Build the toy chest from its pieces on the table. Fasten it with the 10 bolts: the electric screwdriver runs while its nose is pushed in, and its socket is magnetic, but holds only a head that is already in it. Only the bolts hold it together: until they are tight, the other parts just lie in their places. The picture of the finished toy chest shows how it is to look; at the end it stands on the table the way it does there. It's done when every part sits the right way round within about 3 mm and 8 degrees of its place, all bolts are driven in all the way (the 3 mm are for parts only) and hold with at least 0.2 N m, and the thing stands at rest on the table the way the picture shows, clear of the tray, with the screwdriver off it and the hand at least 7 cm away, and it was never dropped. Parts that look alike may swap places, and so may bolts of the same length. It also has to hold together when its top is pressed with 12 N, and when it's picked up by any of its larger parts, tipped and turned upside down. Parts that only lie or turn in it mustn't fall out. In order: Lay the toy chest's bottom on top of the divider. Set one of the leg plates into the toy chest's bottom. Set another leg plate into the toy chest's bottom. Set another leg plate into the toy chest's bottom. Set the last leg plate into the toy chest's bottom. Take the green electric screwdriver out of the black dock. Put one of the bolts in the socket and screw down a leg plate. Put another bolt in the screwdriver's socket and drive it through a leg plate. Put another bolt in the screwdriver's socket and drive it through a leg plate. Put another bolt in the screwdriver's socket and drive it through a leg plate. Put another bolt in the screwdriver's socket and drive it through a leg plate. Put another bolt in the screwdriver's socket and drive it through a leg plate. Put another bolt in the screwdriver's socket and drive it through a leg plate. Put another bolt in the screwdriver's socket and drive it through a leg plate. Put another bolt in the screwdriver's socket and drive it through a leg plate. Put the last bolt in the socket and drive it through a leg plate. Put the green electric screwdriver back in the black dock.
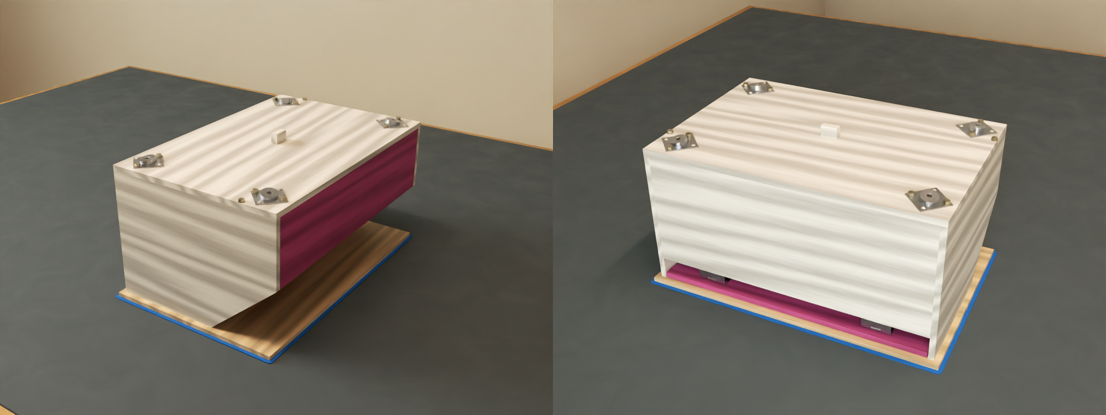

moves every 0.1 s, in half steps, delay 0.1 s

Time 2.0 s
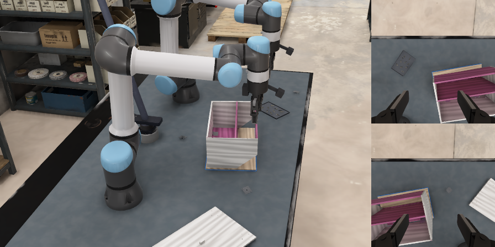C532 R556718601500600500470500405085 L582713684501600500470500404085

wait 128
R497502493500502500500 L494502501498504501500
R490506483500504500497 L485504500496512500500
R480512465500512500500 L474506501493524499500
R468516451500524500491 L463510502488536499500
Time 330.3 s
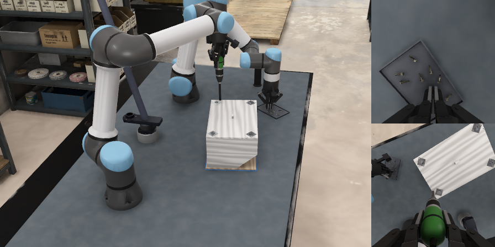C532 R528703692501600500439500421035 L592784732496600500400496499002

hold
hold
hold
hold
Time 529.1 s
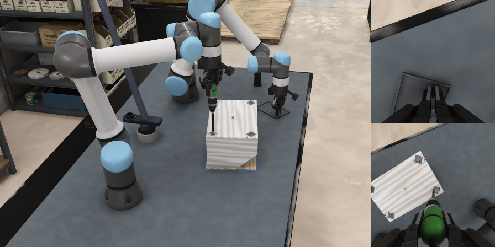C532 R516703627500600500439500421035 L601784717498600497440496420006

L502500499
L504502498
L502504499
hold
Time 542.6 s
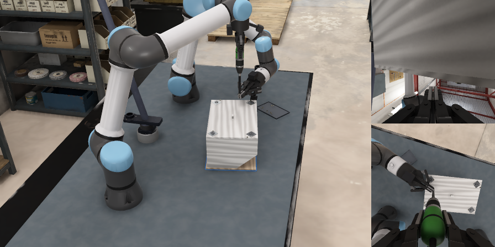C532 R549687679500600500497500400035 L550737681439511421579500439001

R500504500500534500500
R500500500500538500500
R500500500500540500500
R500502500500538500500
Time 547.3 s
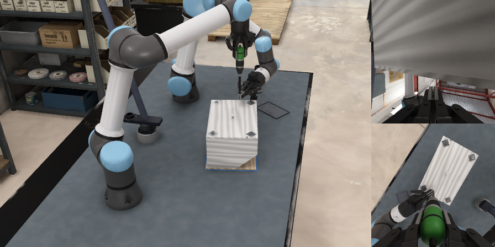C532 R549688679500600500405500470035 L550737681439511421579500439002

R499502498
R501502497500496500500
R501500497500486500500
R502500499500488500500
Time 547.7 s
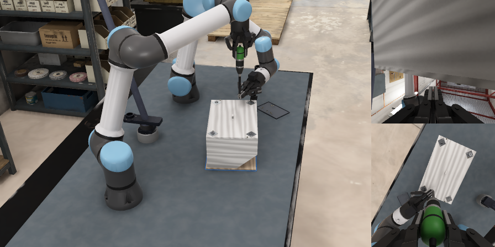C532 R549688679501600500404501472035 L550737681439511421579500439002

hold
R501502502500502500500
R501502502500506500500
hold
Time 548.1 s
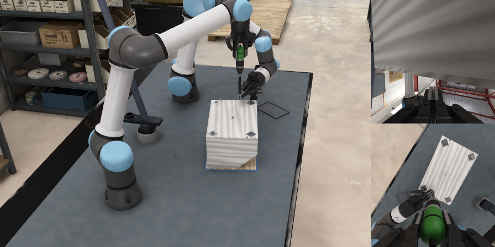C532 R549687679500600500405500470035 L550737681439511421579500439002

R498500501500502500500
hold
hold
hold
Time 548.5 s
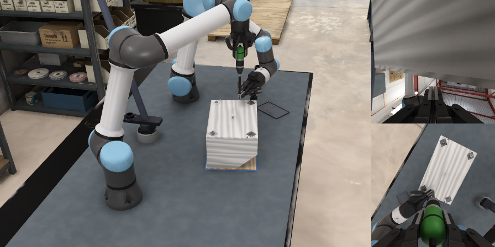C532 R549687679500600500404500471035 L550737681439511421579500439002

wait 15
R500498500
R499492498
R495488494
R490486489
R488488488
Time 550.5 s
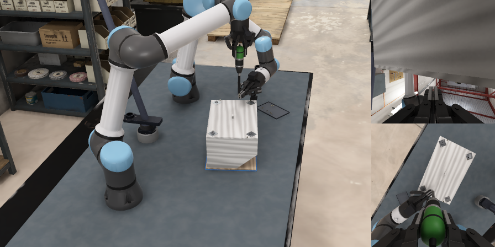C532 R548686678500600500404500471035 L550737681439511421579500439002

R490492489 L500502500
R495494494
R498496496
hold
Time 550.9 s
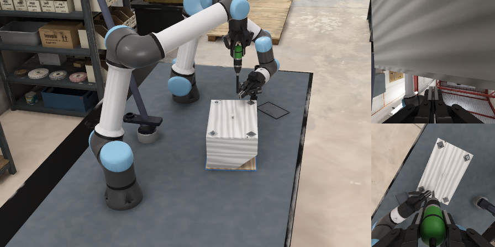C532 R546685676500600500404500471035 L550737681439511421579500439002

hold
hold
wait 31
R503500503
R508502507
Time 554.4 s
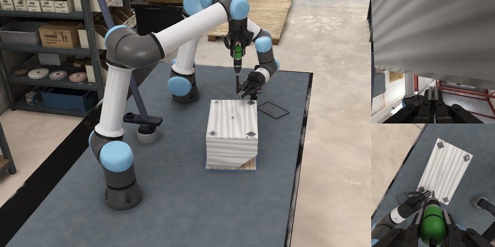C532 R546685676500600500404500471035 L550737681439511421579500439002

R510504511
R510508513
R510508511
R504506505
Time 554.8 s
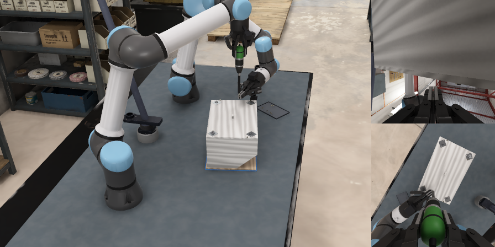C532 R549687679500600500404500471035 L550737681439511421579500439002

L500498500
hold
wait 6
R500500500
R500504500
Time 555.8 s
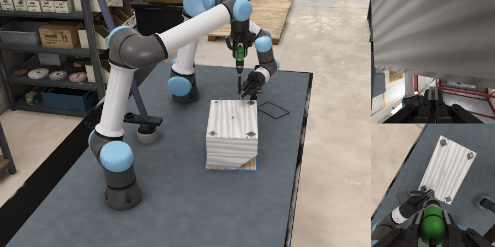C532 R549687679500600500404500471035 L550737681439511421579500439002

R500506500500490500500
R500504500500474500500
R500502500500464500500
R500502500500462500500
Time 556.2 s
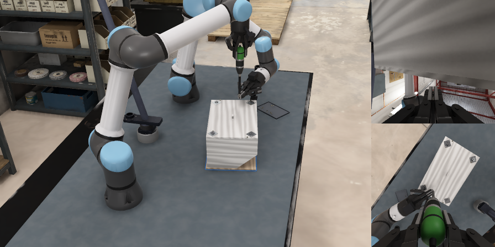C532 R549687679500600500410500456035 L550737681439511421579500439002

R500502500500460500500
R498500501500460500500
R500500500500460500500
R499498498500462500500
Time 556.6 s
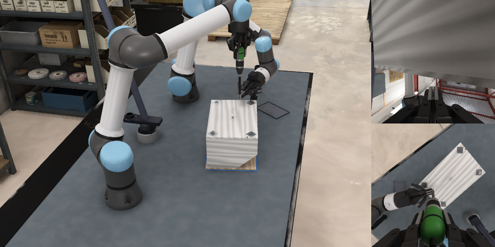C532 R549688679501600500427501432035 L550737681439511421579500439002

R502500499500462500500
R500500500500460500500
R501502502498460501500
R498500501500462500500
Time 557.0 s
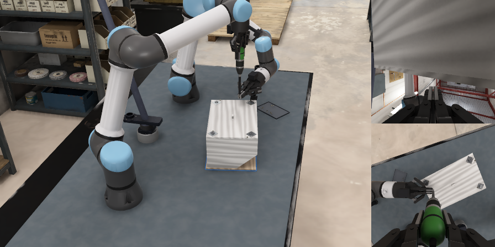C532 R549688679500600500450500414035 L550737681439511421579500439002

R498500501500462500500
R498500501500462500500
R500502500500462500500
R499502498500462500500
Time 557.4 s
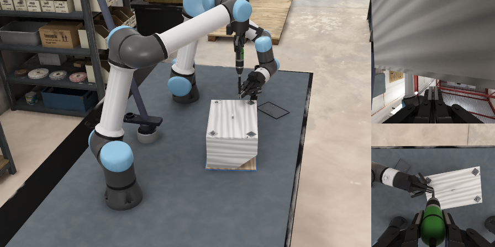C532 R549688679500600500477500403035 L550737681439511421579500439002

R499500498500462500500
R500500500500460500500
hold
R500502500500502500500
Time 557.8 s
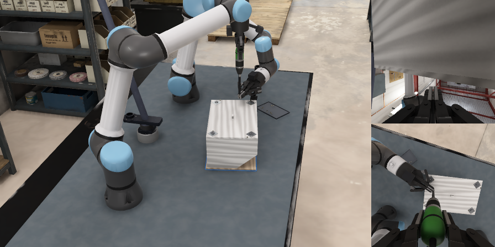C532 R549688679500600500501500400035 L550737681439511421579500439001

hold
R500500500500498500500
hold
R500500500500502500500
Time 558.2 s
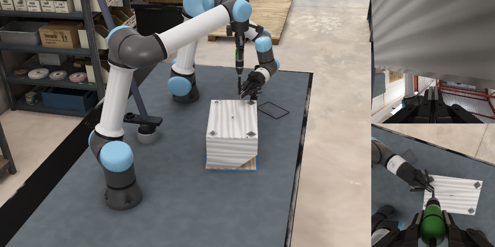C532 R549688679500600500500500400035 L550737681439511421579500439001

R500502500500506500500
hold
hold
R500500500
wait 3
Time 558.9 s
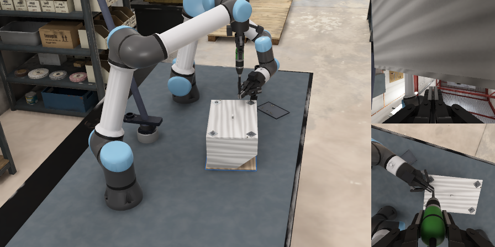C532 R549688679500600500498500400035 L550737681439511421579500439001

hold
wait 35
L500500500500500500514
L500500500500500500507
hold
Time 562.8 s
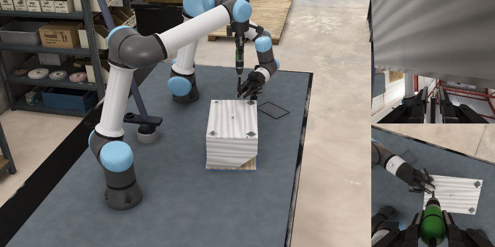C532 R549688679500600500497500400035 L550737681439511421579500439020

hold
L501500502
R500492500 L506500508498500496500
R500488500 L512500516497502488500
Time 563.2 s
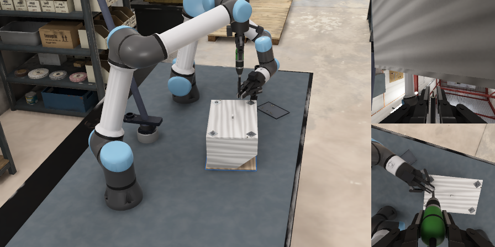C532 R549688679500600500498500400035 L551737682439511421579499439013

R500482500 L519500526493504475500
R500480500 L525502535489508461500
R500480500 L530508541484514446500
R500482500 L531512543480518434500
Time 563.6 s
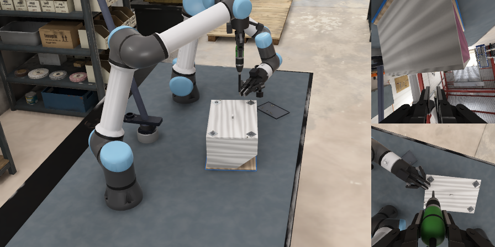C532 R549684679500600500497500400035 L556738689439521423571472436013

R494490492 L528514542481522430500
R489496481500504500500 L527516543481526430500
R480502463500508500500 L526518541481530430500
R471504447500514500500 L525520539481532431500
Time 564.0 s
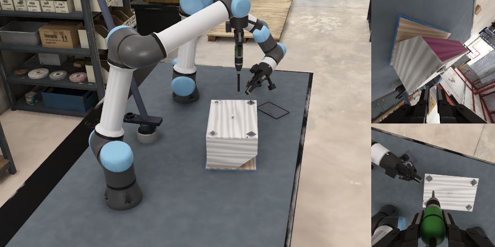C532 R546684675500600500495500400035 L562741698442541430534433434013

R463506434500520500500 L525522539483536431500
R458506425499524498500 L526526541484540432503
R457508421499526498500 L524526542486544436503
R455508422498526501500 L523528540487546438495
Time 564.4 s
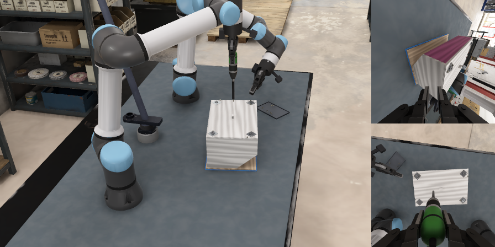C532 R538686659501600501478501403035 L568747707447559439479421442016

R457508421498526501500 L523530540487550440500
R457506423498526501500 L524532542488554442500
R457508423498526501500 L521530541492556444500
R456510424498526501500 L522530538493558446500
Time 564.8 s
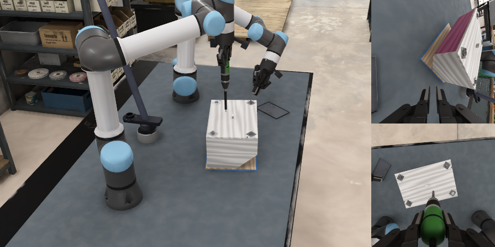C532 R528688642501600500459500409035 L573753716455575452429437468012

R456510425500526500500 L524534537493560448500
R459512426500524500500 L524536537495562452503
R463514434498520501500 L520536537497566455500
R466516445498516501500 L519536535500568458495
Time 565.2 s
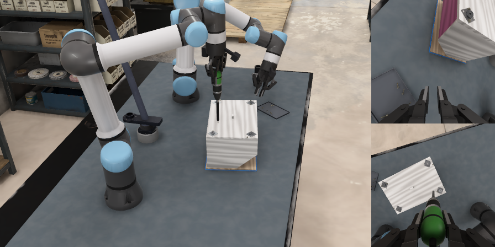C532 R519691626501600501444501417035 L578760724465587466406466510015

R474516459498510501500 L518538534501568460500
R483514473 L517540532503568463500
R491510485498502501500 L517544527505564467500
R494506492 L513546523505556473500
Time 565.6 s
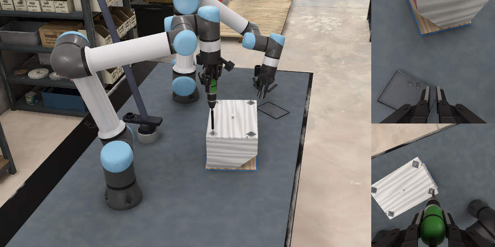C532 R515695620501600500439500420035 L582769731476595482417490555011

L509544520505540482500
L508540516503528488500
L504532509501514493500
L503520505
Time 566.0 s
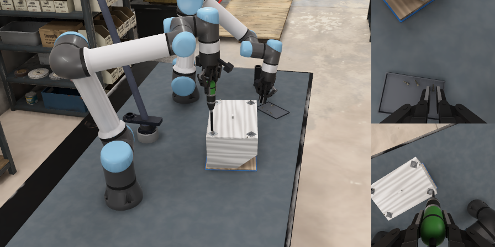C532 R515695619500600500439500420035 L584777735482598489430496572011

L499510503502500499500
hold
hold
hold
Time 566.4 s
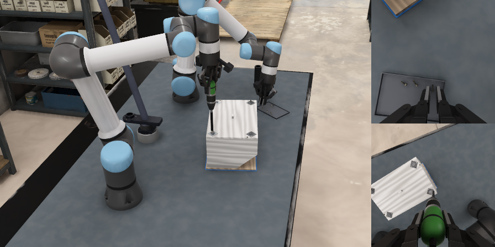C532 R515695619500600500439500420035 L584778735482598489430495572011

hold
hold
hold
hold
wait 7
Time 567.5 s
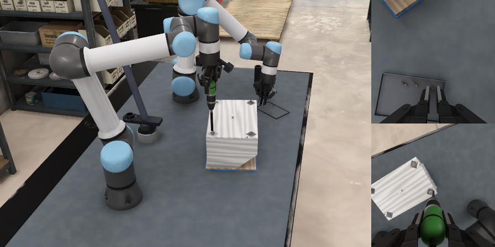C532 R515695619500600500439500420035 L584778735482598489430495572011

hold
hold
hold
hold
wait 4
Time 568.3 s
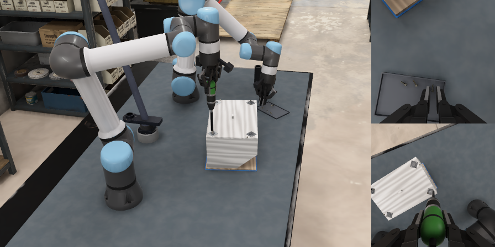C532 R515695619500600500439500420035 L584778735482598489430495572011

R500500500
R500504500
R501508502
R501508502
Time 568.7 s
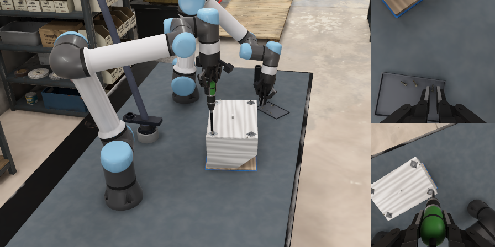C532 R515697619500600500439500420035 L584778735482598489430495572011

R500508500
R499506498
R500506500
R500504500
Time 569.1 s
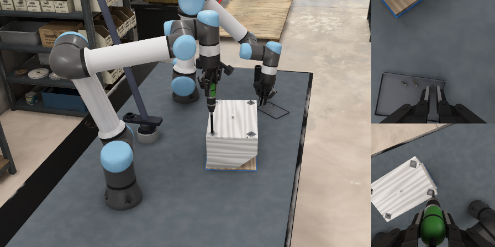C532 R515699619500600500439500420035 L584778735482598489430495572011

R500504500
R499504503
R499504503
R500504500
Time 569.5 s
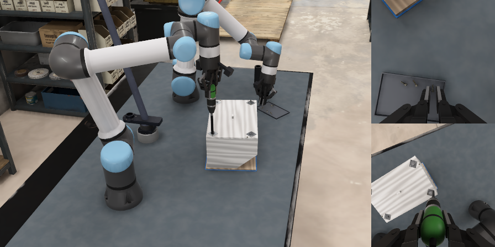C532 R515700620501600499439500420035 L584778735482598489430495572011

R500504500
R500504500
R500504500
R500498500
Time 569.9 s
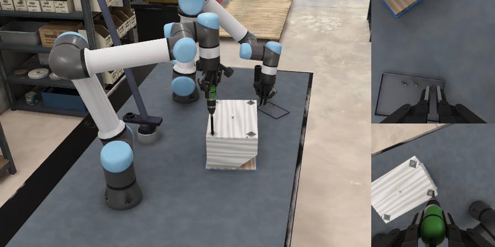C532 R515700620501600500439500420035 L584778735482598489430495572011

hold
hold
hold
hold
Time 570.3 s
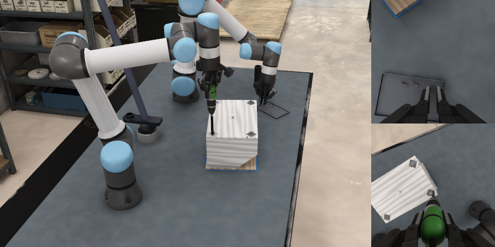C532 R515700620501600500439500420035 L584778735482598489430495572011

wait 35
R500500500
R500504500
R500508500
R500510500
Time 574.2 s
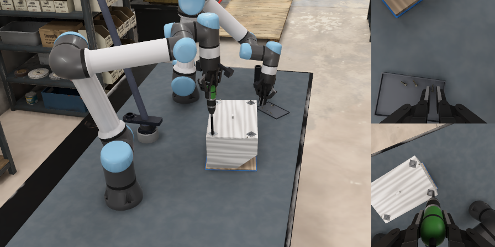C532 R515701620500600500439500420035 L584778735482598489430495572011

hold
hold
hold
hold
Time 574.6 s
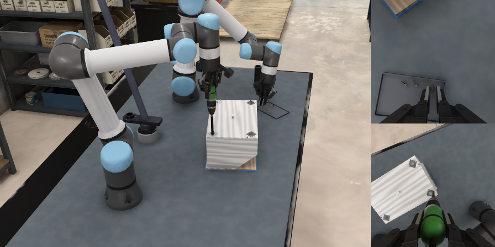C532 R515701620500600500439500420035 L584778735482598489430495572011

hold
hold
hold
R500506500
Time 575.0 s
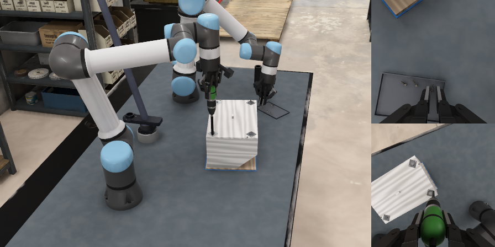C532 R515701620500600500439500420035 L584778735482598489430495572011

R500508500
hold
L500502500
L499508498
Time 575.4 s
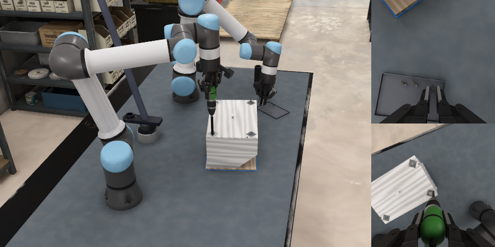C532 R515701620500600500439500420035 L584778735483598489430495572011

R500508500 L496514495
L494518496
L496516495
L497514497
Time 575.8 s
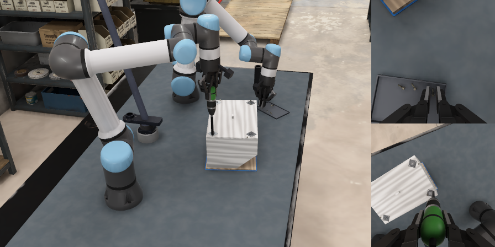C532 R515702619500600500439500420035 L583782734482598489430495572011

R500508500 L497510497
L497508499
hold
L500502500
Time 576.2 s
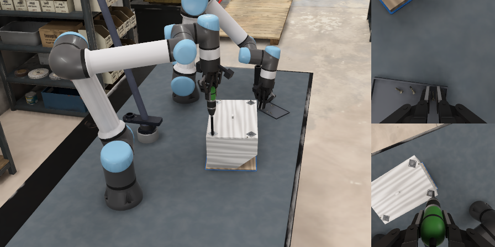C532 R515702619500600500439500420035 L583783734482598489430495572011

R500508500 L500500500500500500497
hold
L500500500
hold
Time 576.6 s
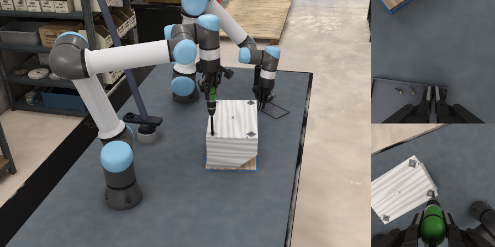C532 R515702619500600500439500420035 L583783734482598489430495572006

R500508500
hold
hold
R500508500
